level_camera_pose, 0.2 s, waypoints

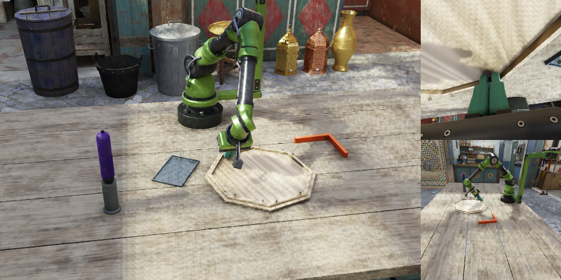R 62 737 1202, -15 80 58, -97 -1 -24, 6. Camera 1527, 0 50 87, 100 -1 0
R516684551485580558403499476006

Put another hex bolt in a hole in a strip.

R516684551485580558403499476020
